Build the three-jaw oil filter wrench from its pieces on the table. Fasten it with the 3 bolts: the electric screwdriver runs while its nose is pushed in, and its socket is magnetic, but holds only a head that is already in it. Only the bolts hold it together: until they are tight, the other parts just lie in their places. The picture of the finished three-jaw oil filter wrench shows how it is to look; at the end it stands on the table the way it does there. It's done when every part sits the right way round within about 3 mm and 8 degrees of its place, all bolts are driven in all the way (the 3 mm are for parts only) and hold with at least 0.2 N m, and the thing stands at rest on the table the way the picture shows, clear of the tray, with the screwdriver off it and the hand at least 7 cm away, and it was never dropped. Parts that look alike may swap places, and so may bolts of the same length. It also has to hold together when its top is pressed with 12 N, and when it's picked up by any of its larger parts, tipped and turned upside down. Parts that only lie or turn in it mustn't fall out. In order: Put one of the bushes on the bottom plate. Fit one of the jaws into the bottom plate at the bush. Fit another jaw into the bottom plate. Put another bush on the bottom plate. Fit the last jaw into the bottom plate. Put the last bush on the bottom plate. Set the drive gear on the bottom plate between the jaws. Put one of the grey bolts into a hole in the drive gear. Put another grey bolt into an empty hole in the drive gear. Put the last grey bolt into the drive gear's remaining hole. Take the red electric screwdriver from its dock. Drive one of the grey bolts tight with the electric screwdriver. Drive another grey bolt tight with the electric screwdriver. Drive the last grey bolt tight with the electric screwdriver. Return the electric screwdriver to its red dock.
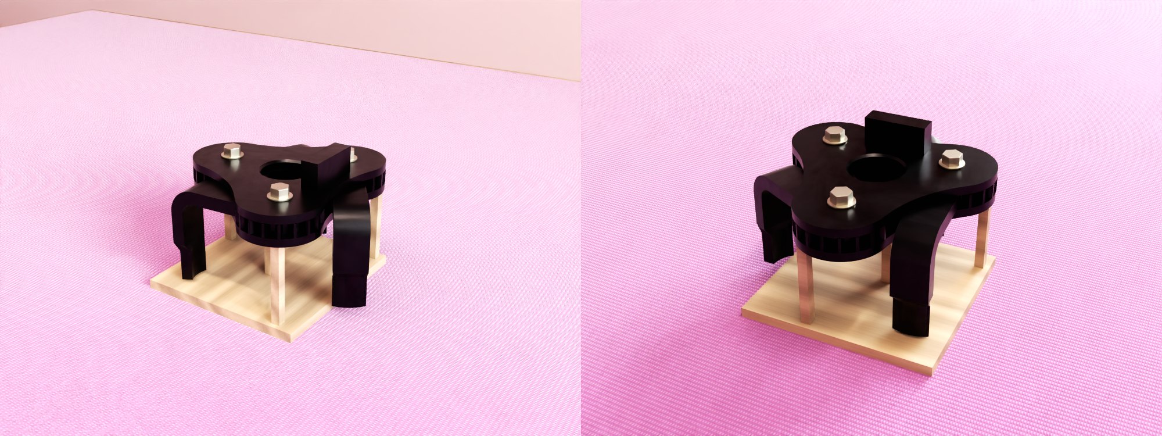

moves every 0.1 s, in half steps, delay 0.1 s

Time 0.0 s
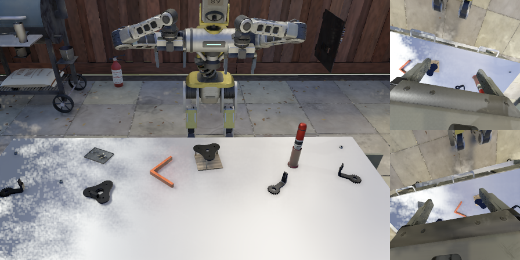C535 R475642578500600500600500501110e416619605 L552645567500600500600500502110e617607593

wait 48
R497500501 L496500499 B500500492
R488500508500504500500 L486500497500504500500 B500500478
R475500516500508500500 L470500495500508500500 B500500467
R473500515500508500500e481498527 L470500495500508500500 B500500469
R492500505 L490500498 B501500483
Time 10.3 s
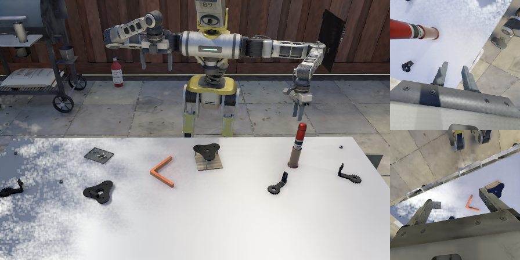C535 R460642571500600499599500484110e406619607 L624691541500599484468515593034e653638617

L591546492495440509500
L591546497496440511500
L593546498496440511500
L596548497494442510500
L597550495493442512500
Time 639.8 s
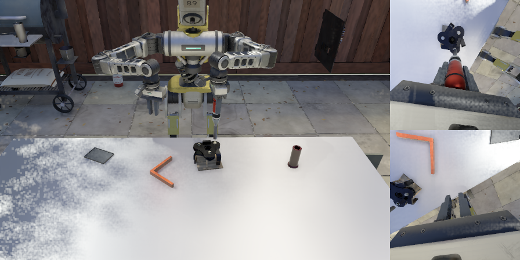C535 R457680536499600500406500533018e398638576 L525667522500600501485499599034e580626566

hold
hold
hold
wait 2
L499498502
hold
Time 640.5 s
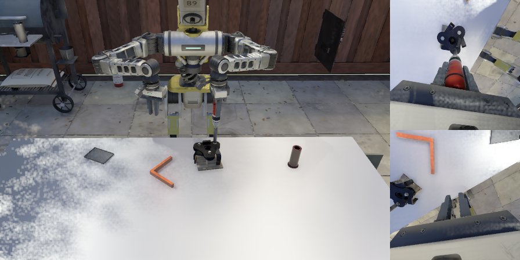C535 R457680536499600500406500533018e398638576 L525669522500600501485499599034e580627566

hold
L500498500
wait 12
L500500500
L500504500
L502512501
L502518501
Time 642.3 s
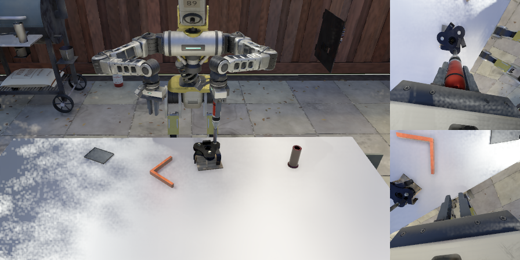C535 R457680536499600500406500533018e398638576 L525671522500600501485499599034e580628566

L500514500
L500512500
hold
L500512500
L500502500
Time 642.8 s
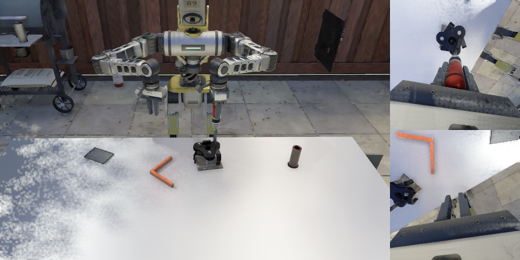C535 R457680537499600500406500533018e398638576 L525672522500600501485499599034e580629566

hold
L500504500
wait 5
L502506501
L502508501
L500510500
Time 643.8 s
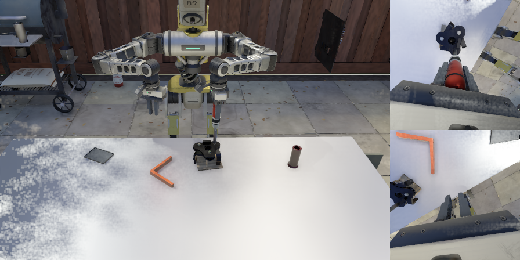C535 R457680537499600500406500533018e398638576 L525672522500600501485499599034e581629566

L500510500
hold
L501510498
hold
L500510500
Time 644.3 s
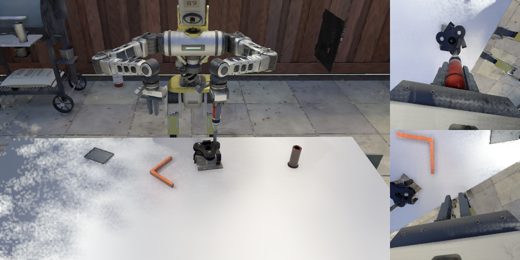C535 R457680537499600500406500533018e398638576 L525673522500600501485499599034e580629566

L500510500
hold
hold
L500510500
hold
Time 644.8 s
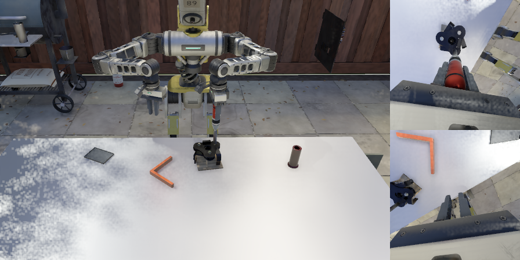C535 R457680537499600500406500533018e398638576 L525673522500600501485499599034e580629566

L502510501
hold
L501510498
L501510498
L500510500
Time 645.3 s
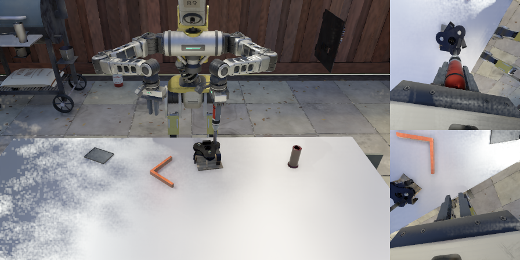C535 R457680537499600500406500533018e398638576 L525674522500600501485499599034e581629566

L500510500
hold
L501510498
L500510500
L500510500
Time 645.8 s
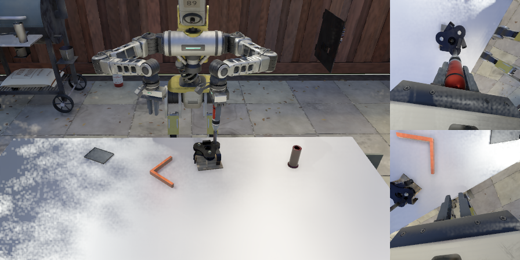C535 R457680537499600500406500533018e398638576 L525674522500600501485499599034e581630566

hold
L501510498
L501510498
hold
L500510500
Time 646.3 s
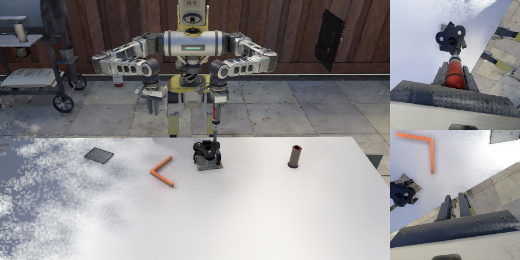C535 R457680537499600500406500533018e398638576 L525675522500600501485499599033e581630566

hold
L501512498
hold
L501510498
hold
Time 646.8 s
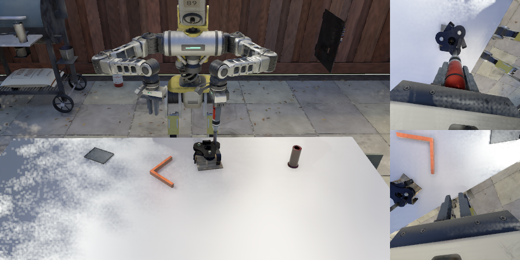C535 R457680537499600500406500533018e398638576 L525675522500600501485499599033e581630566

hold
hold
hold
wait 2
Le500522500
hold
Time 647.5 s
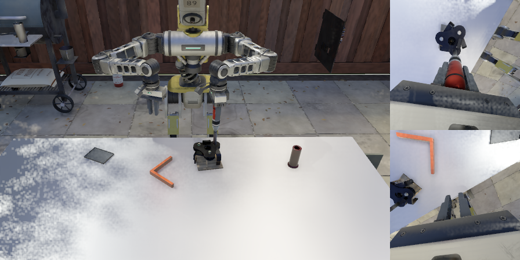C535 R457680537499600500406500533018e398638576 L525675522500600501485499599033e580631566

hold
hold
L500504500
L500494500
L500478496
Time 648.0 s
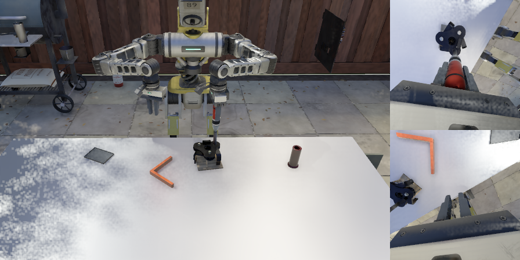C535 R457680537499600500406500533018e398639576 L525674522500600501485499599033e580631566

L497464490
L486456469
L475470443
L472488433
L474498440
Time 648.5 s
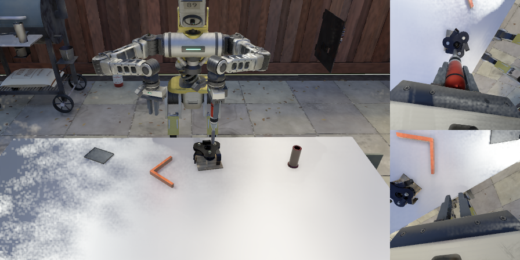C535 R457680536499600500406500533018e398639576 L521667511500600502485498599033e568627563

L484504459
L491510479
L497510490
hold
L500500500
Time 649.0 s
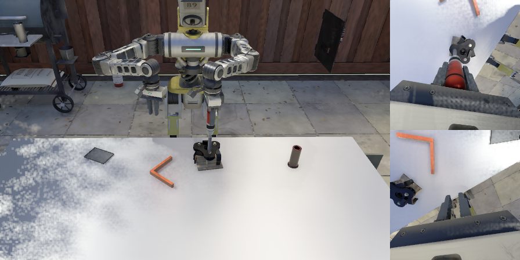C535 R457680536499600500406500533018e398639576 L518669505500600501485499599033e560627562

hold
hold
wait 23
L502498501
L504502500
L504502500
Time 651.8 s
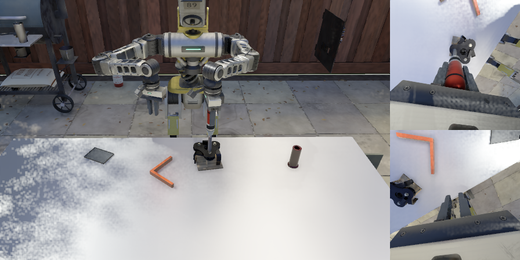C535 R457680536499600500406500533018e398639576 L519669505500600501485499599033e560627562

L502500501
hold
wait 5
L502498501
L502500501
L500508500
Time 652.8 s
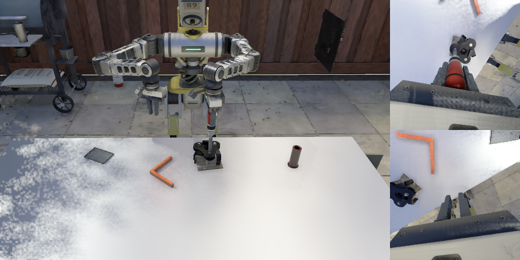C535 R457680536499600500406500533018e398639576 L519670505500600501485499599033e561627562

L498516499
L500516500
hold
hold
L500510500
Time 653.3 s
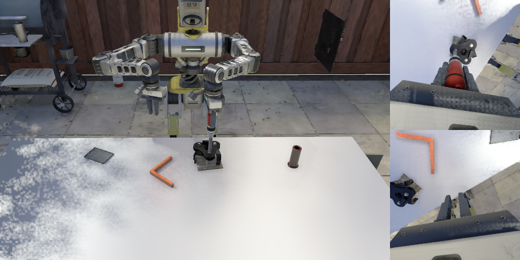C535 R457680537499600500406500533018e398639576 L519671505499600500485500599033e561628562

hold
hold
hold
hold
hold
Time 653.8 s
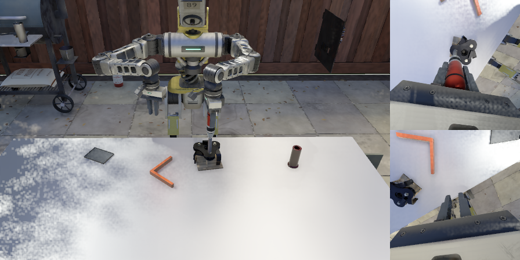C535 R457680537499600500406500533018e398639576 L519671505499600501485499599033e561629562

hold
hold
hold
L504508501
L503502499
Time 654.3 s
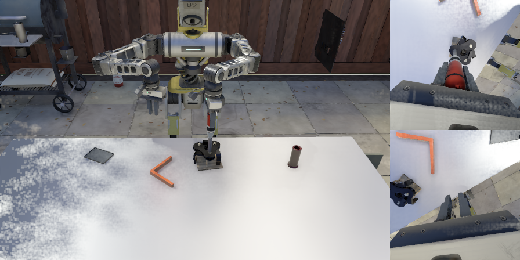C535 R457680537499600500406500533018e398639576 L519671505500600501485499599033e561628562

L496494499
L497492501
L502488501
L500486500
hold
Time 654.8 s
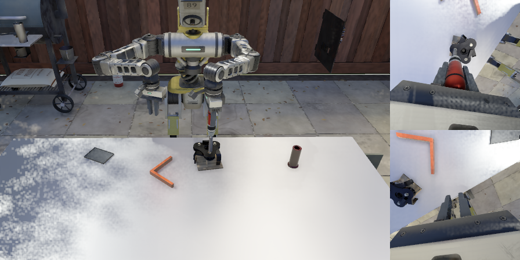C535 R457680536499600500406500533018e398639576 L519669505500600501485499599033e560627562

hold
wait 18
L499500502
L499502502
L501508503
L501518503
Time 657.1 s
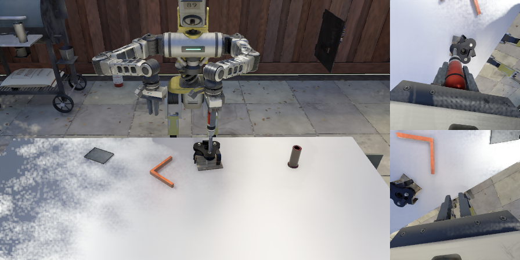C535 R457680536499600500406500533018e398639576 L519670505500600501485499599033e561628562

L500518500
L500512500
hold
hold
hold
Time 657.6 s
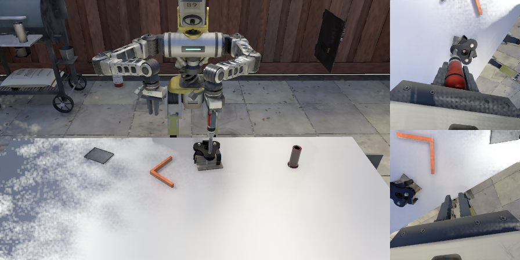C535 R457680537499600500406500533018e398639576 L519671505499600500485500599033e562629562

hold
hold
hold
hold
hold
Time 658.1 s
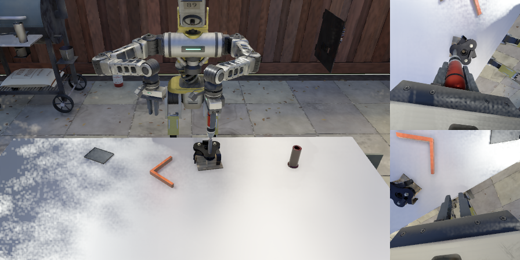C535 R457680537499600500406500533018e398639576 L519672505499600500485500599033e562629562

hold
hold
hold
L501506503
L501510503
